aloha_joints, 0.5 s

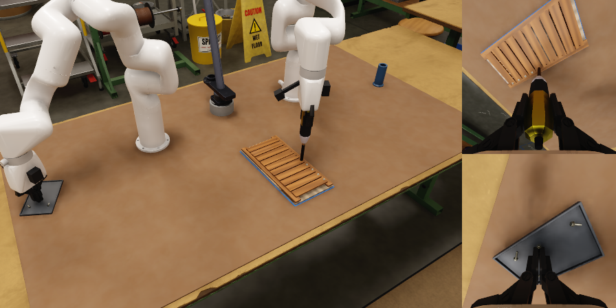R joints -40 19 -36 136 22 31 57, 153 -755 28, 0 0 -100, -50 87 0, 2. L joints 13 2 23 119 -2 59 -83, 445 62 202, 0 1 -100, -87 50 0, 33. Camera 1214 -668 900, -67 39 -64, 51 86 -1
[0.219, 0.032, 0.400, 2.082, -0.033, 1.038, -1.456, 0.37, -0.694, 0.326, -0.630, 2.369, 0.375, 0.537, 0.999, 0.02]

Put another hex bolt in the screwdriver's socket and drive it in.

[0.218, 0.025, 0.400, 2.078, -0.021, 1.049, -1.465, 0.00, -0.644, 0.247, -0.693, 2.372, 0.280, 0.596, 1.068, 0.00]
